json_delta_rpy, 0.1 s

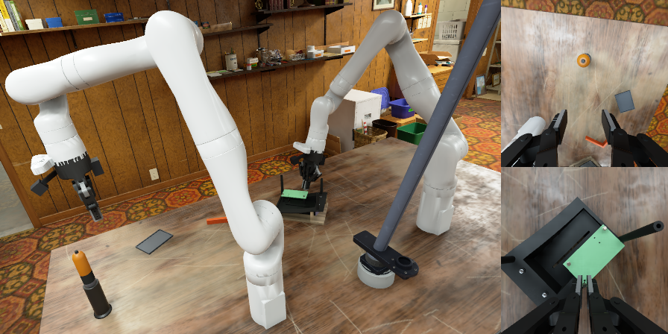R 420 -64 96, 1 27 -96, 100 -3 0, 6. L 316 661 317, -3 -7 -100, 99 12 -4, 51. Camera -446 567 708, 82 -37 -44, -45 -89 -9

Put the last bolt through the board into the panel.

{"right": {"grip": 0.00}, "left": {"position": {"x": -3.7, "y": 17.6, "z": -7.9}, "rotation": {"roll": 0.7, "pitch": -0.6, "yaw": -1.7}}}
